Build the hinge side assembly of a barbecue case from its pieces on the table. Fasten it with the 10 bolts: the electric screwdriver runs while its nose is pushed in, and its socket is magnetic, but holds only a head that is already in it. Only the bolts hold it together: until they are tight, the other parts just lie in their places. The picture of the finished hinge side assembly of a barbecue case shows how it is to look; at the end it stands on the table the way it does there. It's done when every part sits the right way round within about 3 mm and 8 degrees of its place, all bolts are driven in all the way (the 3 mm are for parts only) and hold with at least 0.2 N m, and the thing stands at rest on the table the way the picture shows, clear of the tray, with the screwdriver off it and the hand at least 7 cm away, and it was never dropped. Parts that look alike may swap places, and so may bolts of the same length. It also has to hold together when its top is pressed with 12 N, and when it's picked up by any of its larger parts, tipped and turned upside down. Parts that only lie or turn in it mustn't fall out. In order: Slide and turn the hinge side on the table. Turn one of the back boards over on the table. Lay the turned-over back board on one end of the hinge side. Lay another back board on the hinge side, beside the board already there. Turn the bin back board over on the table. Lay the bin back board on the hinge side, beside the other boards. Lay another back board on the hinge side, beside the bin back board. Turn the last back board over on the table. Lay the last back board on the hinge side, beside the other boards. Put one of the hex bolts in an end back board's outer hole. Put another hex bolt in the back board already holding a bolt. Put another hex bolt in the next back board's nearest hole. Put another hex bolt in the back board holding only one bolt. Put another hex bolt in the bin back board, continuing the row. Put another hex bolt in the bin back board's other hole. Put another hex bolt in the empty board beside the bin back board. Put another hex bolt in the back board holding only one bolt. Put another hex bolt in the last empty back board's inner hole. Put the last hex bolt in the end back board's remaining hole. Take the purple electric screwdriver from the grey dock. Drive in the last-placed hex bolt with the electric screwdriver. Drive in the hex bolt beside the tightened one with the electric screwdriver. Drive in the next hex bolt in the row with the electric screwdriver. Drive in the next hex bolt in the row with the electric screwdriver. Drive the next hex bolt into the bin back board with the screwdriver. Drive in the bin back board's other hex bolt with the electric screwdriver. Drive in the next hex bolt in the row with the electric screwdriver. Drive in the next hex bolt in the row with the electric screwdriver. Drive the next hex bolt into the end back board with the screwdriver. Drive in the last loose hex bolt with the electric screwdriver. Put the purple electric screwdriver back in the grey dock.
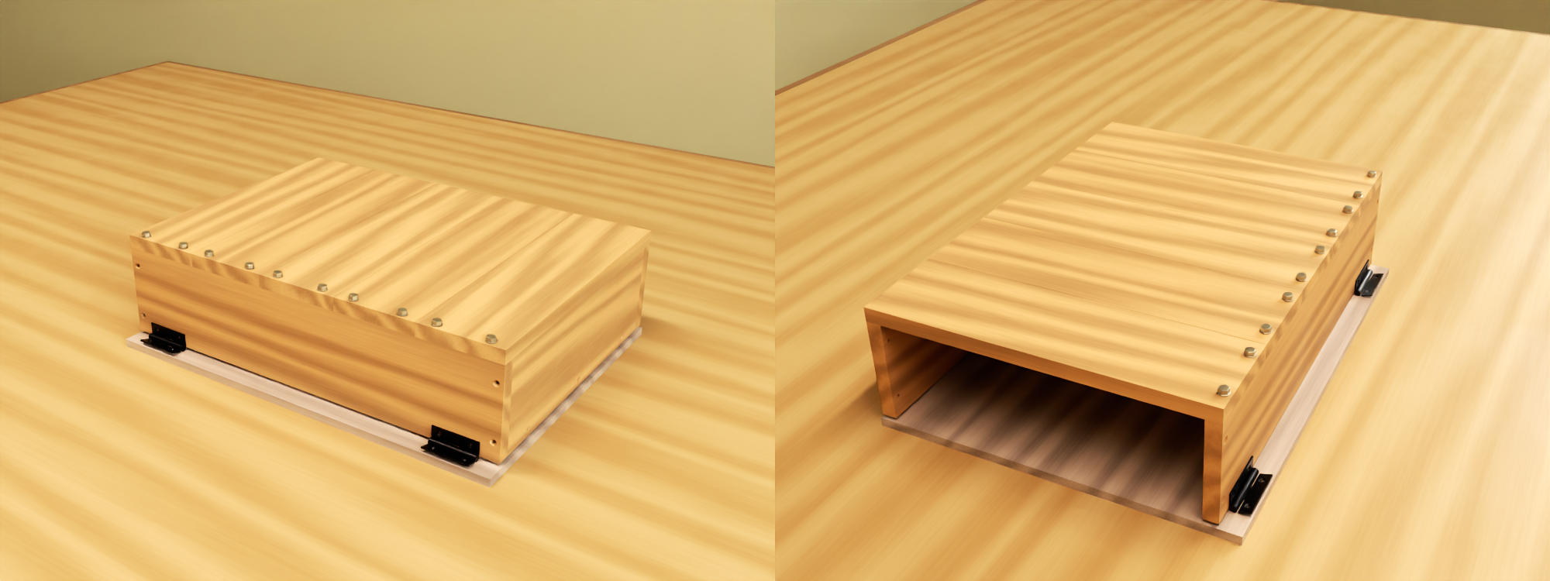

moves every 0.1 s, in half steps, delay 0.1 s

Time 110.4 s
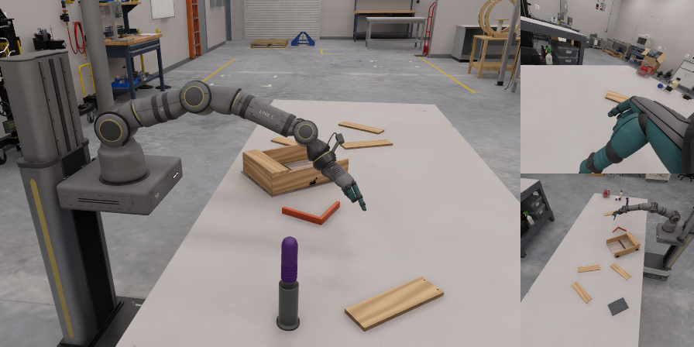C524 R563626487544588515531500405054t513494604i513585605m505537563e458567530

B500432499
B500429499
B500428500
B500429500
B500431500
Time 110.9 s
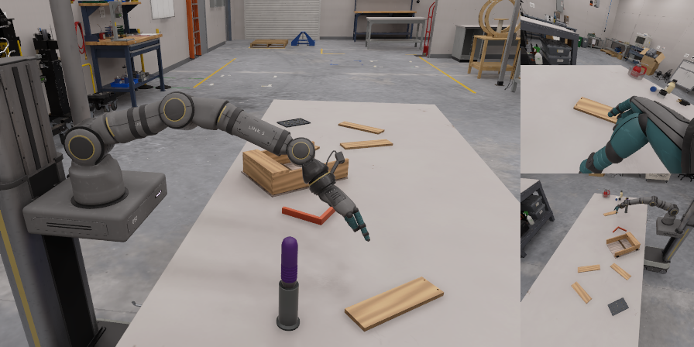C524 R557626452544588515531500405054t513494604i513585605m505537563e452567495

B500435500
B499440500
B499447499
B500455499
B500463500
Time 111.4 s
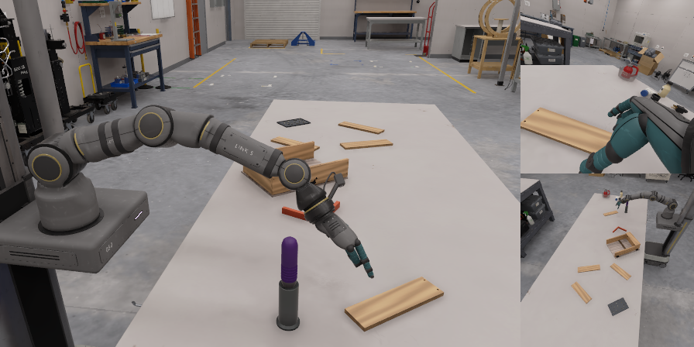C524 R551626420544588515531500405054t513494604i513585605m505537563e447567463

B500473500
B500483500
hold
hold
hold
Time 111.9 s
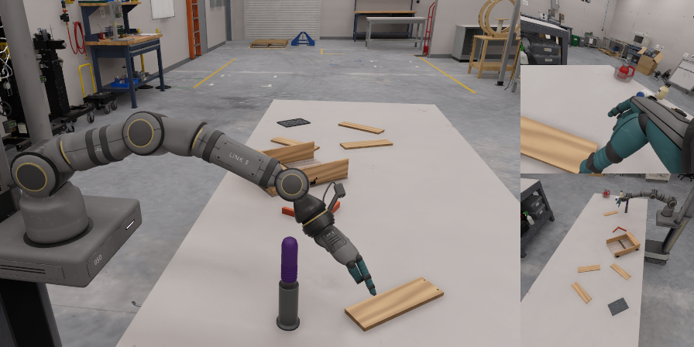C524 R549626410544588515531500405054t513494604i513585605m505537563e444567450

hold
hold
hold
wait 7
R500502498
R498516498
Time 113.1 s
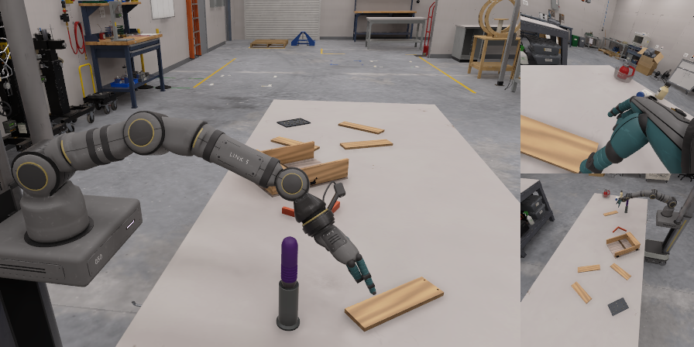C524 R549626411544588515531500405054t513494604i513585605m505537563e445567450

R498532498
R498544496
R498546496
R498540494
R498532496
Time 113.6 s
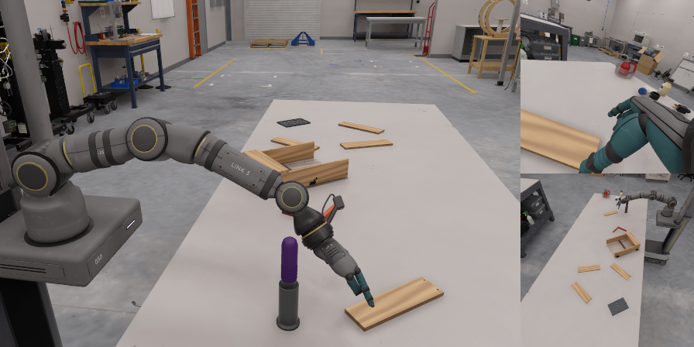C524 R549634410544588515531500405054t513494604i513585605m505537563e445570450

R498518498
hold
hold
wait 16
R500500500
R503500514
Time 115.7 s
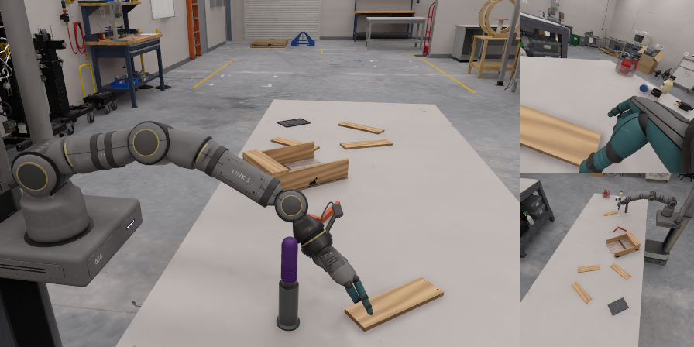C524 R549637410544588515531500405054t513494604i513585605m505537563e446572450

R506500534500498500500
R508498555
R510498567500496500500
R510500565
R510500557
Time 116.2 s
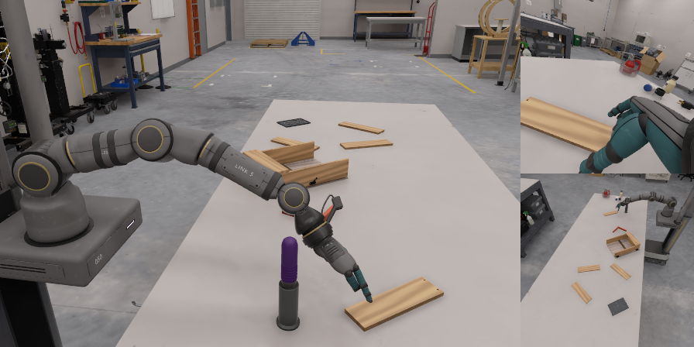C524 R551637420544588515533500405054t513494604i513585605m505537563e446572455

R508500537
hold
R500500504
hold
hold
hold
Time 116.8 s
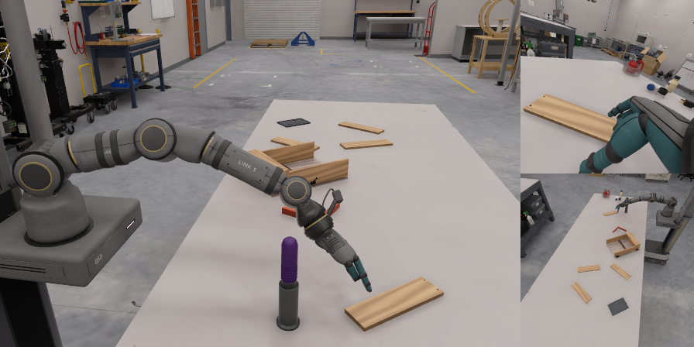C524 R552637426544588516533500406054t513494604i513585605m505537563e446574459

hold
B500492500
B500478500
B501465500
B501461500
B501467500
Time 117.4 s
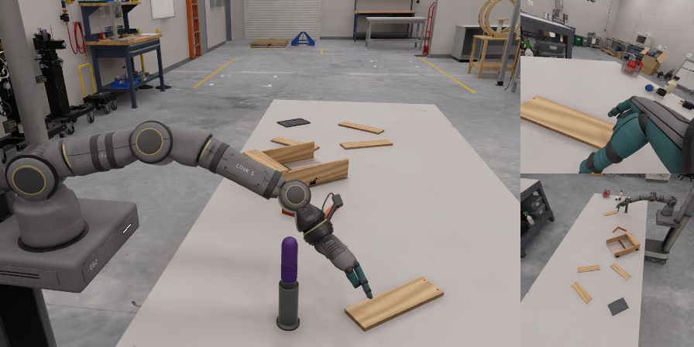C524 R551637419544588515533500406054t513494604i513585605m505537563e445574451

B500482500
hold
hold
hold
hold
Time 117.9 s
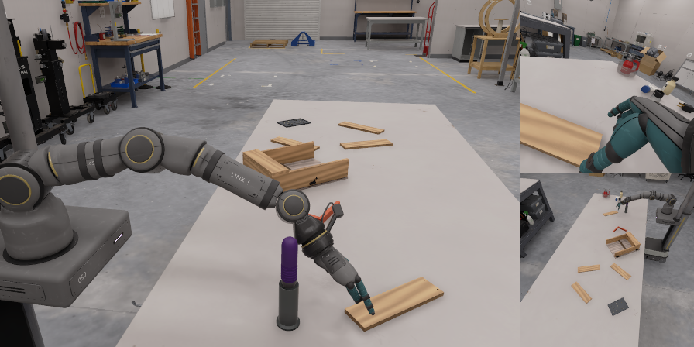C524 R550637410544588516533500406054t513494604i513585605m505537563e444574442

hold
hold
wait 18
R502510500
R506528502
R508544503
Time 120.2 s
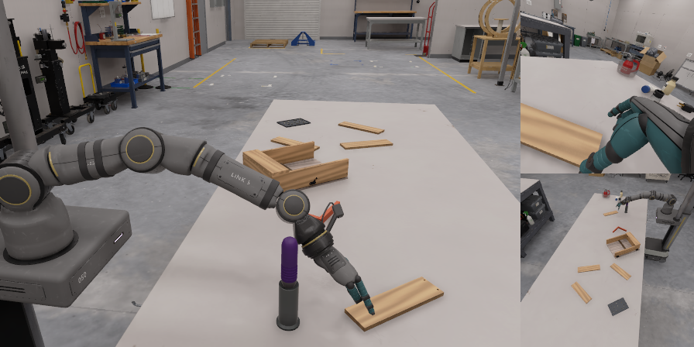C524 R550637410544588516533500406054t513494604i513585605m505537563e444574442

R508550503
R506548502
R502542500
R500530500
hold
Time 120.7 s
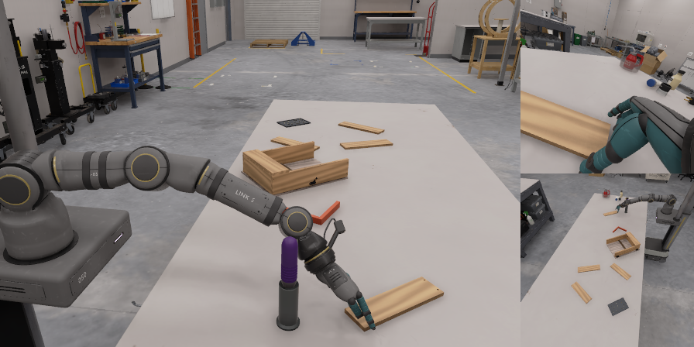C524 R551648411544588516533500406054t513494604i513585605m505537563e445584441

R500504500
hold
R500498500502498500500
R500498500
hold
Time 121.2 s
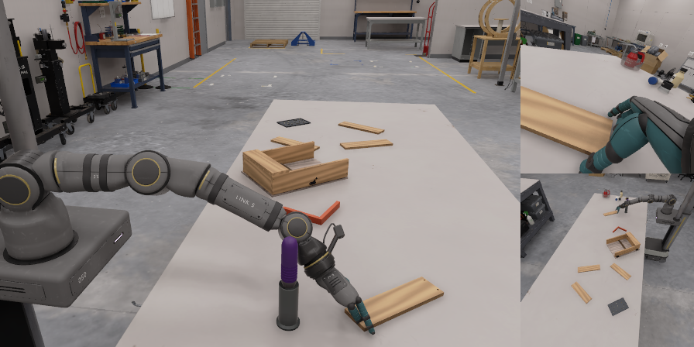C524 R551650411544588516533501406054t513494604i513585605m505537563e445585441

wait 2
R500500498
R500502498
R500506498
hold
R498506498
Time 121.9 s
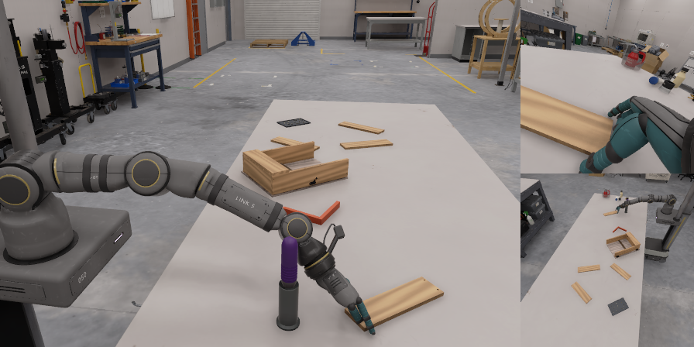C524 R551650411544588517534501406054t513494604i513585605m505537563e445586440

R498506500
R498508500
R500508500
R500498498
hold
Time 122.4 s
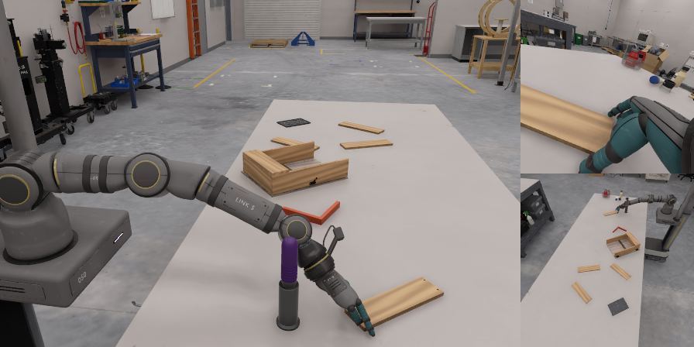C524 R551651411544588517534501406055t513493604i513585605m505537563e445586440

hold
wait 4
Rt500506500i500494500
R500500500500502498500t500512500i500488500
Rt500513500i500487500
R500500500t500505501i500496501m500500499
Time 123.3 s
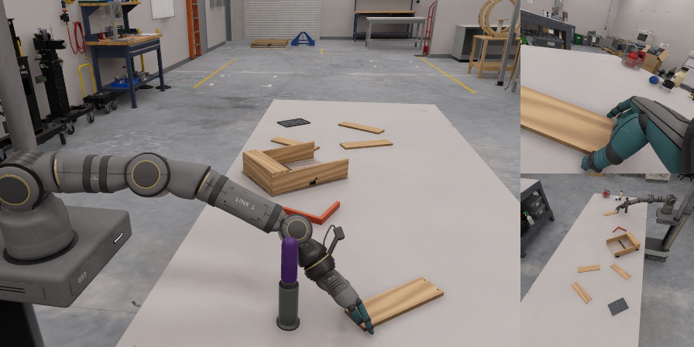C524 R551651411545588516533501406044t513501604i513577605m505537563e445586440

Rt499508501i500492501m500500498
Rt500512500i501489500m500500497
hold
Rm500500497
hold
Ri500490500m500500497
hold
Rm501500497
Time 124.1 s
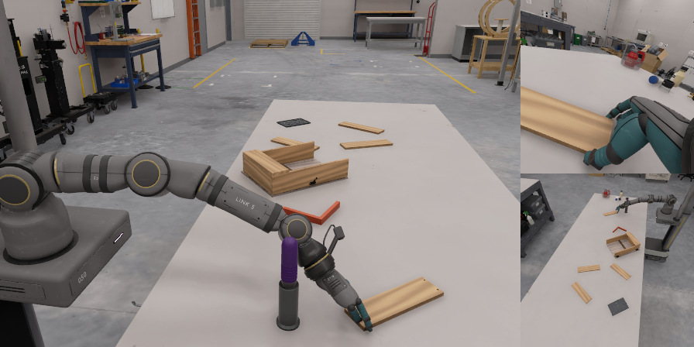C524 R551651411545588516533501406039t513504605i513574605m505537557e445586440

hold
Rm500500498
Rm500500498
hold
Rm500501498
hold
hold
hold
hold
hold
hold
Rt501511500
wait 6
R494498504498498500500
R483490515498492500500
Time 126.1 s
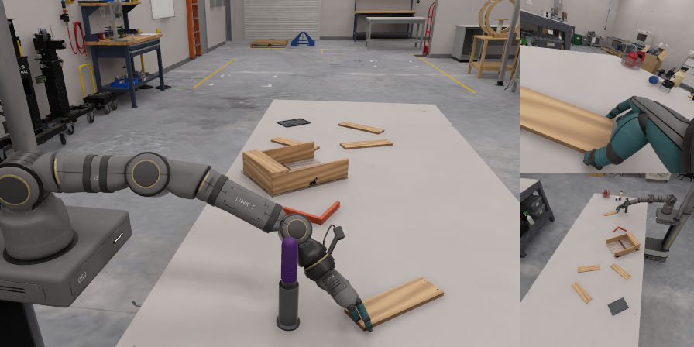C524 R551651411545588516533501406040t514504605i513574605m505538553e445586440

R468486530500486500500
R453486541500480500500t499511500
R445494549500476500500
R440498552500474500500
R440498554502474502500
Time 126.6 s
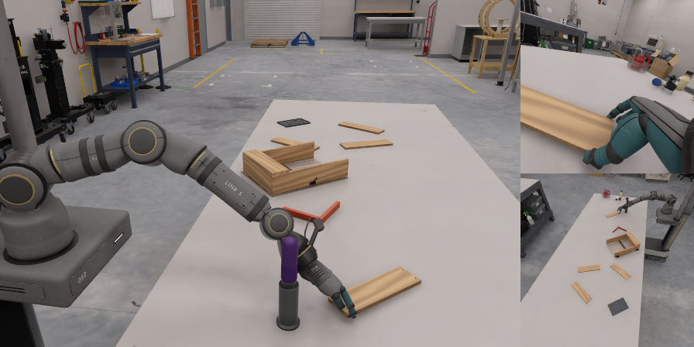C524 R543649419543588521545500411039t514504605i512574605m505538552e443572448

R440498554502474502500
R442498552500474502500
R442500552500474500500
R442500552500474500500t499511500
R442500552502474500500
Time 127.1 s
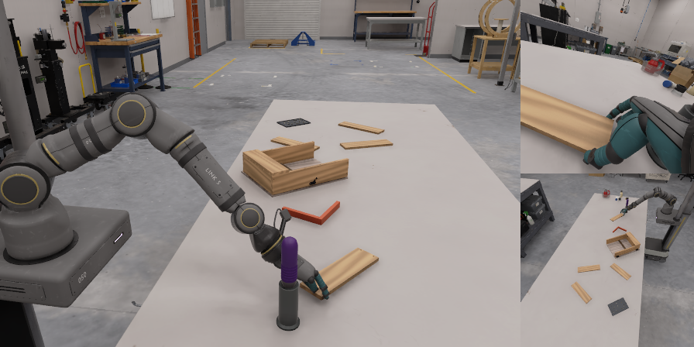C524 R529649432537588529562500422039t514504605i512574605m505538552e437559455

R442498552500474502500
R444498553500474502500
R442500552500474502500
R442500552502474500500
R445500549502474500500
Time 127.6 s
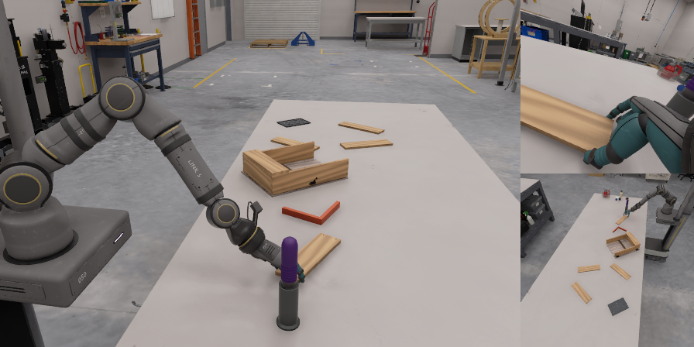C524 R516649445530588536577500436039t514504605i512574605m505538552e431551458

R451500545502476500500t498510500e479480511
R460504535500482502500
R472510526500488502500
R483512513500492500500
Rt500511500
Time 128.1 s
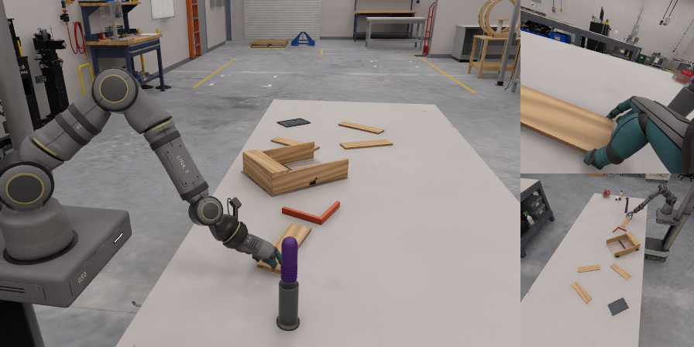C524 R507650454525588540585500448039t513504605i512574605m505538552e427547461

R498502500
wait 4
Rt500506500i501494500
Rt500501500i500499500
Rt500499500i500501500
Rt500498500i500501500
Rt500498500i500502500
